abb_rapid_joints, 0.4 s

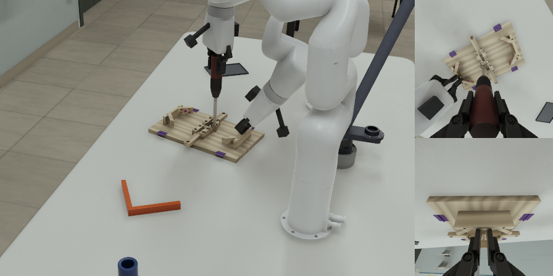R joints 35 7 36 142 -57 47 -47, 280 10 75, 53 -15 -83, 29 96 1, 11. L joints 12 3 38 113 -4 64 96, 382 -36 237, 2 1 -100, 70 -71 1, 34. Camera 65 1464 896, 19 -84 -51, -97 -24 4
T_ROB_R: MoveAbsJ [34.8,6.9,35.9,141.6,-56.6,46.8,-47.0], vmax, fine, tool0;
T_ROB_R: g_MoveTo 11.0;
T_ROB_L: MoveAbsJ [11.9,3.3,38.1,112.5,-3.6,64.4,96.3], vmax, fine, tool0;
T_ROB_L: g_MoveTo 33.7;

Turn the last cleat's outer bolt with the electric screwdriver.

T_ROB_R: MoveAbsJ [34.8,7.8,35.6,142.1,-57.8,46.2,-45.9], vmax, fine, tool0;
T_ROB_R: g_MoveTo 11.2;
T_ROB_L: MoveAbsJ [11.9,3.2,38.1,111.8,-3.6,64.9,96.2], vmax, fine, tool0;
T_ROB_L: g_MoveTo 0.0;
